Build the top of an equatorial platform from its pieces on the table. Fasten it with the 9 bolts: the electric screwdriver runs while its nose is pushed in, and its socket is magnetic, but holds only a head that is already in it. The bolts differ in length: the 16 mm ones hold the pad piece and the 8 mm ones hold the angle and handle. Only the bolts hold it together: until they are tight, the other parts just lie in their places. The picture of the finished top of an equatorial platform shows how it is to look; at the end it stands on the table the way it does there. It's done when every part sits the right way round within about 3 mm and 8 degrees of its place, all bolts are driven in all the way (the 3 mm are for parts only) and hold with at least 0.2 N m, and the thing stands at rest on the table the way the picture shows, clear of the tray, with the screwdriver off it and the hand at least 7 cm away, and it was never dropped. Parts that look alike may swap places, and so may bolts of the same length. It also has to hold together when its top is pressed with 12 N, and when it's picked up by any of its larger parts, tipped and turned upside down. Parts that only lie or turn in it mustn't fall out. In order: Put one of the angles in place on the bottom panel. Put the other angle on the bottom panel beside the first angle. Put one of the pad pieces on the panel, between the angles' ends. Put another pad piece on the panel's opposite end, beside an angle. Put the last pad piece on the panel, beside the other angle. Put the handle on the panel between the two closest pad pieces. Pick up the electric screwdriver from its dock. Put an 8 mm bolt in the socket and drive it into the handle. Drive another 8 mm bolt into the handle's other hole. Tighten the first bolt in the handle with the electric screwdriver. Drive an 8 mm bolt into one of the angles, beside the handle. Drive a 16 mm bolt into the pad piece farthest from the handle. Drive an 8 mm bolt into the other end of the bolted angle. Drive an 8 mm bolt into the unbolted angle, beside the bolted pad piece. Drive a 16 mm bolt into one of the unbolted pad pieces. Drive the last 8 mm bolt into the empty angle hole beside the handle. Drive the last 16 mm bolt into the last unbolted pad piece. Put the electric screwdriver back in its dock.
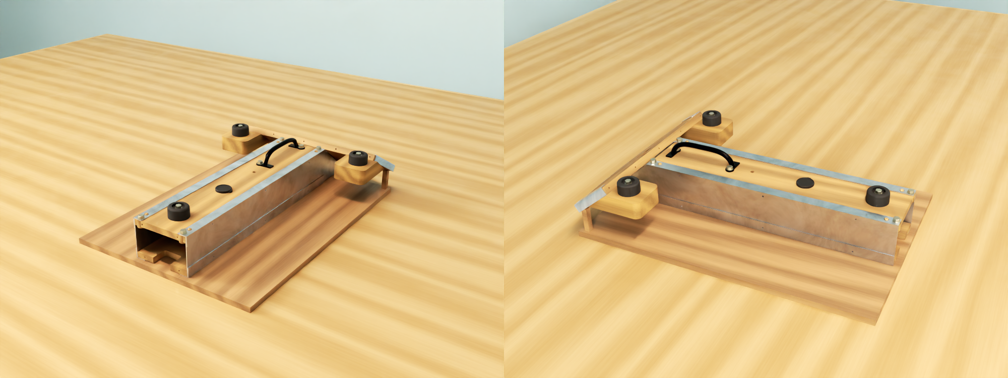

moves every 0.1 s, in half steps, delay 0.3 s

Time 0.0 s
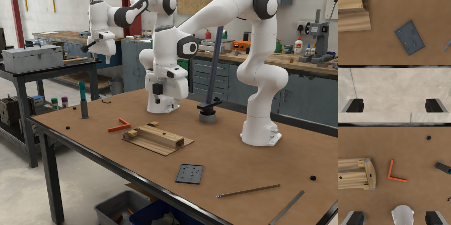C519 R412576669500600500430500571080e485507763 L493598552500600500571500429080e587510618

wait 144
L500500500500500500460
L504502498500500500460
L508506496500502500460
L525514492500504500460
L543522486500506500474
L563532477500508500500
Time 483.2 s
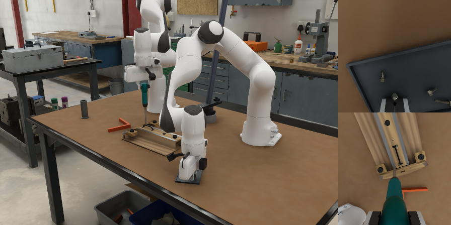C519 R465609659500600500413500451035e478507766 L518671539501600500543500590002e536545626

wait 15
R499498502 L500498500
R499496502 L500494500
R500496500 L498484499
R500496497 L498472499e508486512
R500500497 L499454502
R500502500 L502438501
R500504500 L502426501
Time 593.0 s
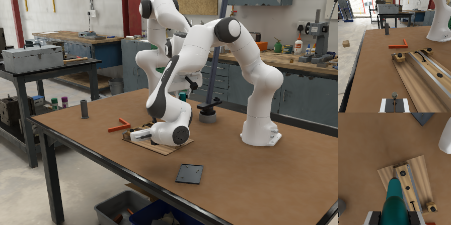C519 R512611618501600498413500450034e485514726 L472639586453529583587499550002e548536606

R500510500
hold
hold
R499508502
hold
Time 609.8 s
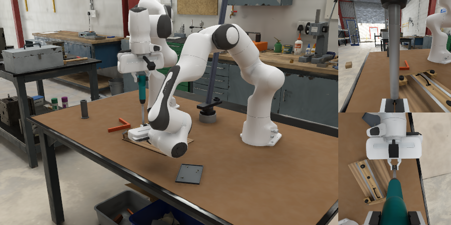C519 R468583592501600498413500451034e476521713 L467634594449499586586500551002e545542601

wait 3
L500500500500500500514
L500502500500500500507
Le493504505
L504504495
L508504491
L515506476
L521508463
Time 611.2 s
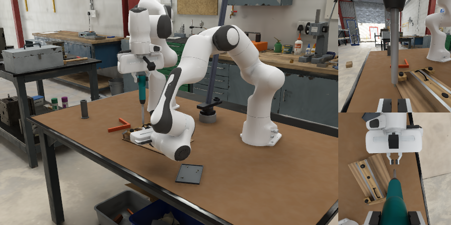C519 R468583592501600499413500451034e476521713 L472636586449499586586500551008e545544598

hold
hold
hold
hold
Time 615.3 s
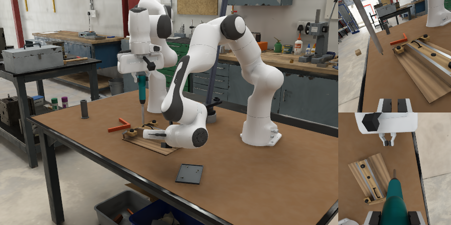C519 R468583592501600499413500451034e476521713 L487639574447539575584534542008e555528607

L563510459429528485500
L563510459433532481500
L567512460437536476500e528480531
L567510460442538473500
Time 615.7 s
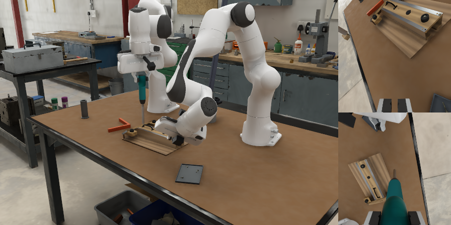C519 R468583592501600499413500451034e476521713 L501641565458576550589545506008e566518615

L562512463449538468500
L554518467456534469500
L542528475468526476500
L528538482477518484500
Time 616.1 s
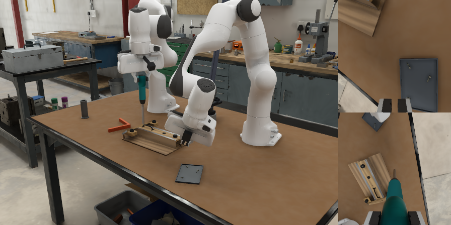C519 R468583592501600499413500451034e476521713 L513643557479595524591528470008e570515620

L513550490
L505556497495502496500
L503558500
L500554503
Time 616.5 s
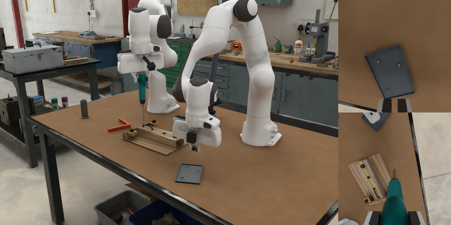C519 R468583592501600499413500451034e476521713 L522648551499600502585502448008e566517623

L499546502
L498536499
L500524500
L500514500
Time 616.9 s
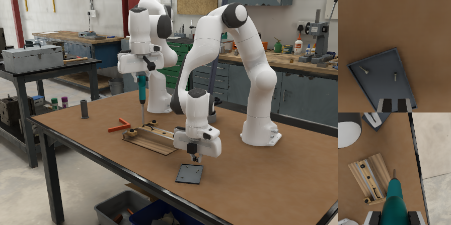C519 R468583592501600498413500451034e476521713 L523661551500600500585500447008e555525620

hold
L500500500
hold
hold
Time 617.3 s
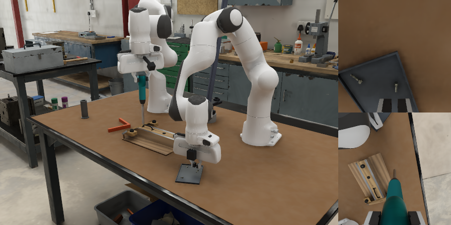C519 R468583592501600499413500451034e476521713 L523665551500600500585500447008e552527619

hold
hold
hold
hold
hold
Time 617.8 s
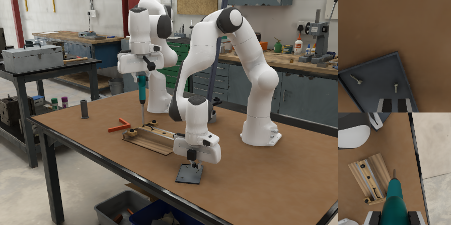C519 R468583592501600499413500451034e476521713 L523665551500600500585500447008e552527619

hold
hold
hold
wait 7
L500504500
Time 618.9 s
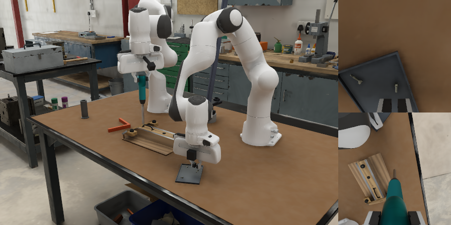C519 R468583592501600499413500451034e476521713 L523665551500600500585500447008e552527619

L501508498
L501516498497500500500e486512501
L501522498
L500522500
L503514497500500500500
L500508500
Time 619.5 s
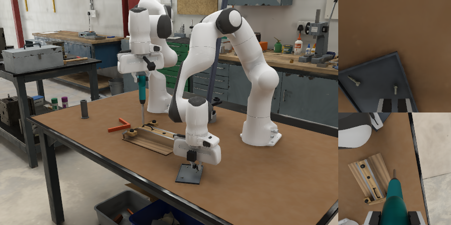C519 R468583592501600499413500451034e476521713 L523668551500600499585499447008e550530618

L500504500
hold
hold
hold
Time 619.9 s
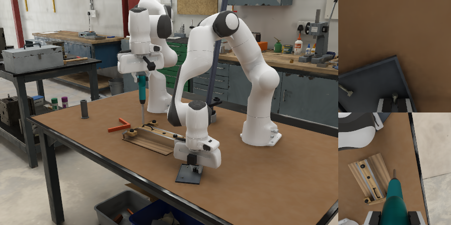C519 R468583592501600499413500451034e476521713 L523670551500600499585499447008e549531617

hold
hold
hold
hold
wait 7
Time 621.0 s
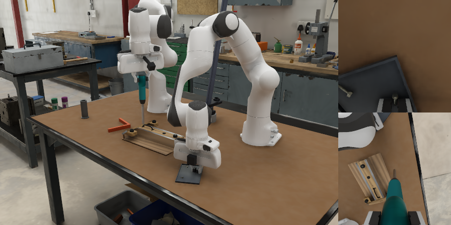C519 R468583592501600499413500451034e476521713 L523671551500600499585499447008e549531617

hold
hold
hold
hold
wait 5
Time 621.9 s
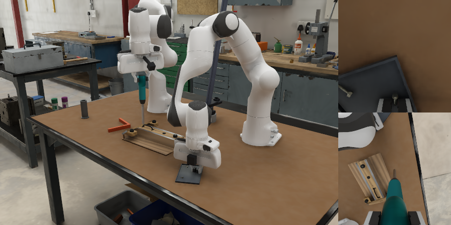C519 R468583592501600499413500451034e476521713 L523671551500600499585499447008e549531617

hold
hold
L500498500500500500492
hold
L500500500
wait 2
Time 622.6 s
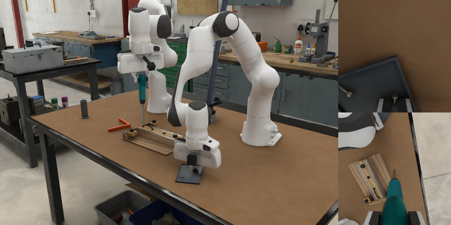C519 R468583592501600499413500451034e476521713 L523670551500600499585499447007e549531617

hold
hold
hold
hold
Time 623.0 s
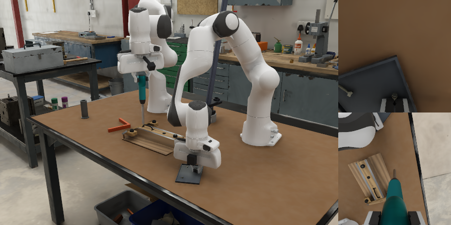C519 R468583592501600499413500451034e476521713 L523670551500600499585499447001e549531617

hold
hold
hold
hold
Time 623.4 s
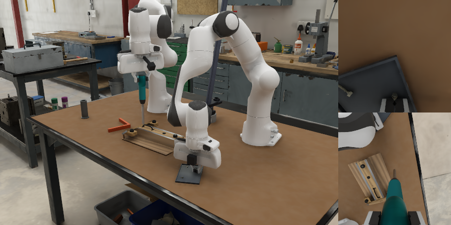C519 R468583592501600499413500451034e476521713 L523670551500600499585499447002e549531617

hold
hold
hold
hold
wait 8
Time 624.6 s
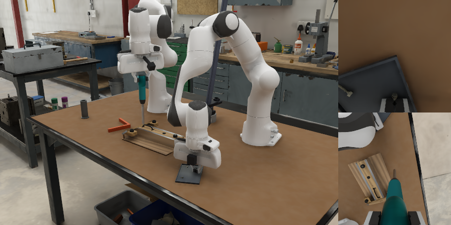C519 R468583592501600499413500451034e476521713 L523670551500600499585499447002e549531617

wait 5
L500496500
L500490500
L500478500
R503500503 L499462502
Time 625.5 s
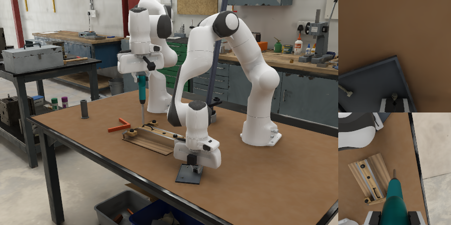C519 R468583592501600499413500451034e476521713 L523670551500600499585499447002e549531617

R509500505 L499444502
R524504512 L497430500
R545508521 L497420497503500500500
R565516531 L492422504507494504500
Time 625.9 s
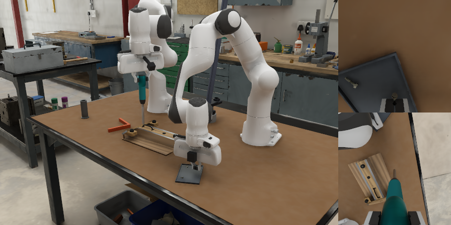C519 R468584593501600499413500451034e477520713 L523664551500600499585500447002e554526620

R579518537498500499500 L483430512515488507500
R586520540 L466448522525478513500e542478496
R593522541 L449466530537468521500
R587526539500498500500 L435482537548462527500
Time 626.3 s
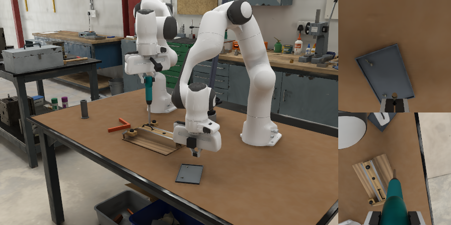C519 R477586597501600498413500451034e479518717 L522650551499600501586502449002e564518622

R573530532 L427490544555458528500
R552534522 L425494547563458524500
R531538513 L422492547568460518500
R513542506 L422492544574464512500
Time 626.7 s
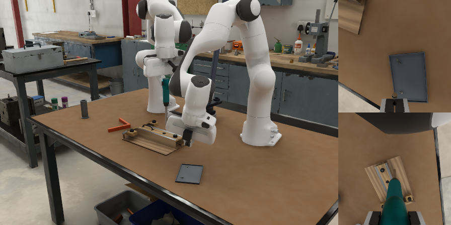C519 R497592606501600497413500450034e483514724 L511642558480594527593527476002e568516619

R505542504 L422492544576468506500
R500538500 L424494541578476500500
R500530500 L428494539579482496500
R500524500 L435496537576486493500
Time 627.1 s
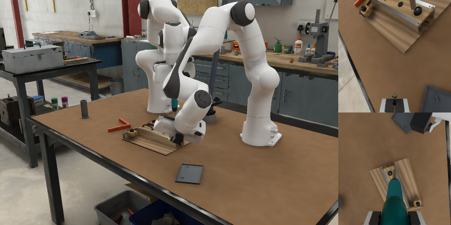C519 R503601608502600497413500450034e484515723 L495640569459569559591537520002e559524612

R501512498 L442496538568490494500e468558448
L450498539554494495500
R500500500 L458498538537496497500
L469500534521496497500e496514486
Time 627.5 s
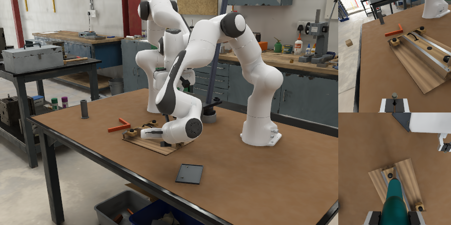C519 R503607608502600497413500450034e484516721 L480639577453533582588513545002e549536602

L480502525
L488502514502498501500e505498494
L494502511
hold
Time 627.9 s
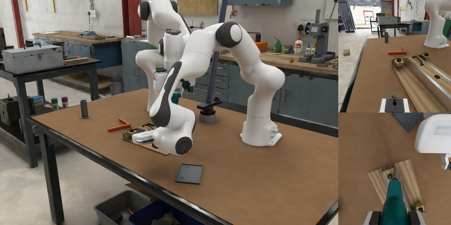C519 R503607608502600497413500450034e484516721 L473638585452515586587499549002e548540599

hold
hold
hold
hold
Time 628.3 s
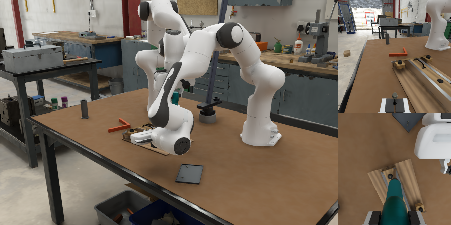C519 R503607608502600497413500450034e484516721 L472639587451515586587500549002e548540599

hold
hold
hold
hold
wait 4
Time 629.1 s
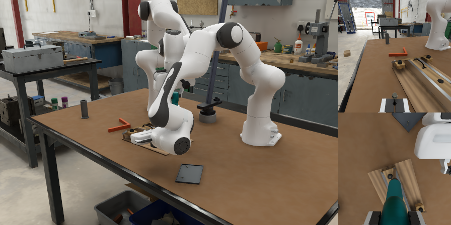C519 R503607608502600497413500450034e484516721 L472639587451515586587500550002e548540599

R503500500
R504500501
R504502501
hold
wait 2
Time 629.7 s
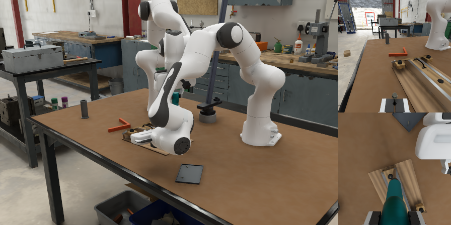C519 R504608608502600497413500450034e484516721 L472639587451515586587500550002e548540599

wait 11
R500500500
R501500498
R501502498
R500502500
R500504500
R500502500
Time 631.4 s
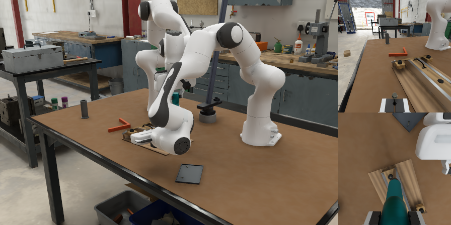C519 R504608608502600497413500450034e484516721 L472639586451515586587500550002e548540599

R500502500
hold
hold
hold
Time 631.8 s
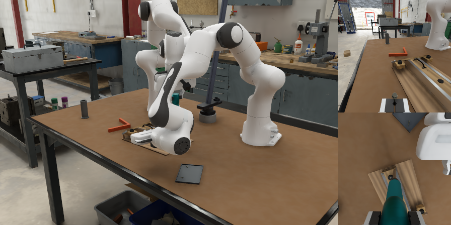C519 R504609608502600498413500450034e484516720 L472639587451515586587500550002e548540599

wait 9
R500504500
R502508501
R502510501
R502510501
R500512500
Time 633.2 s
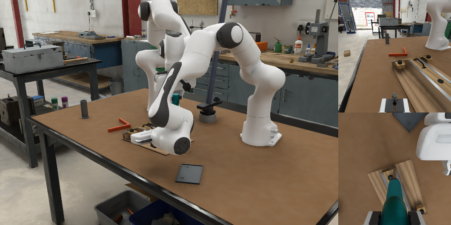C519 R504610608502600498413500450034e484516720 L472639587451515586587500550002e548540599

hold
hold
hold
hold
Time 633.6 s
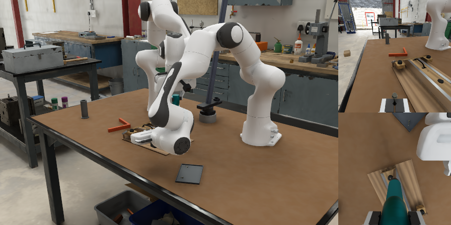C519 R504610608502600498413500450034e484517720 L472639587451515586587500550002e548540599

hold
hold
hold
hold
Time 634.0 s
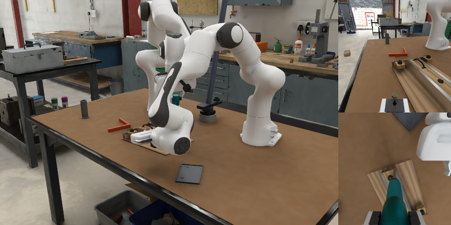C519 R504610608502600498413500450034e484517720 L472639587451515586587500550002e548540599

hold
R500510500
hold
hold
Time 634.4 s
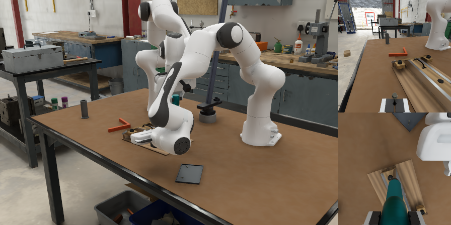C519 R504610608502600498413500450034e484517720 L472639587451515586587500550002e548540599

hold
R500510503
hold
hold
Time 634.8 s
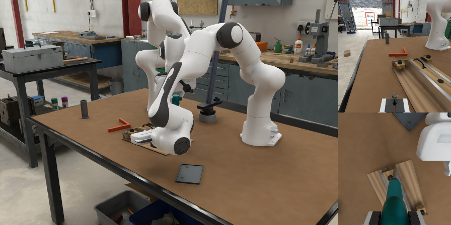C519 R504611608502600498413500450034e484517719 L472639587451515586587500550002e548540599

hold
hold
R500510500
hold
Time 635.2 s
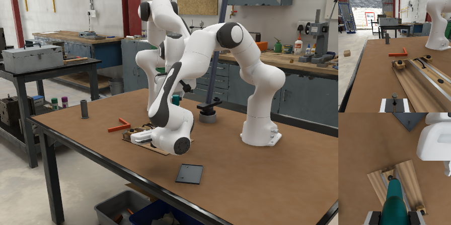C519 R504611608502600498413500450034e484517720 L472639586451515586587500550002e548540599

hold
hold
hold
hold
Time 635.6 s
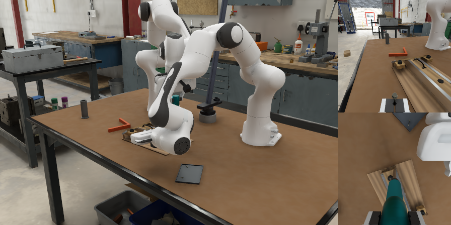C519 R504611608502600498413500450034e484517719 L472639587451515586587500550002e548540599

hold
hold
hold
hold
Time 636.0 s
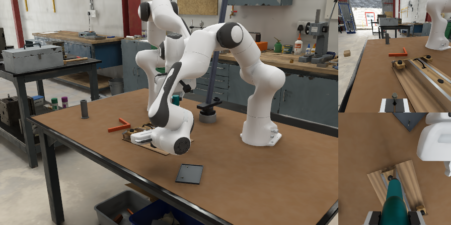C519 R504611608502600498413500450034e484517719 L472639587451515586587500550002e548540599

R500508503
hold
hold
hold
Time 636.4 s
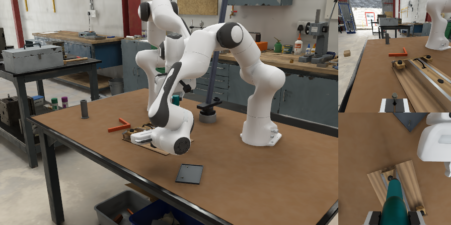C519 R504611608502600498414500450034e484517719 L472639587451515586587500550002e548540599

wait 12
R500504500500496500500
R502500501500494500500
R502498501500492500500
R499498504498494499500
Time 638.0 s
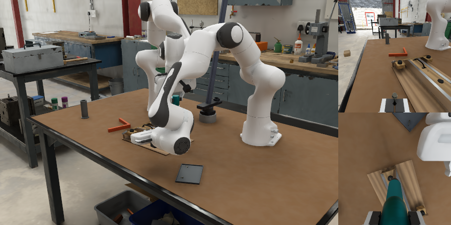C519 R504611608502600498414500449034e484517719 L472639587451515586587500550002e548540599

R492500509495496493500
R484500516491498490500
R479500522489500485500
R474502525486502483500
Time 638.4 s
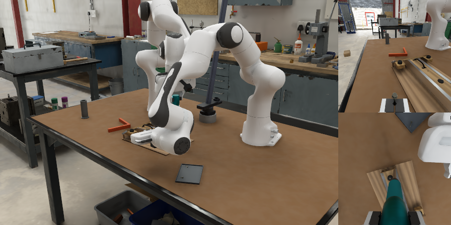C519 R503611609503600496416500446034e484516721 L471639587451515586587500549002e548540599

R473504527486500483500
R473506527486500486500
R475506526489500488500
R478506523492502491500
